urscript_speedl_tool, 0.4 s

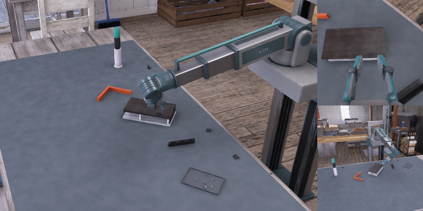R 16 978 1545, 16 75 64, 97 1 -26, 34. Base. Camera 1097, 1 54 84, 100 -2 0

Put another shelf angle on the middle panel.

speedl(in_tool([0.000, 0.000, 0.000, 0.00, 0.00, 0.00]), a=5)
rq_move(164)
set_base([0.000, -0.005, 0.000])
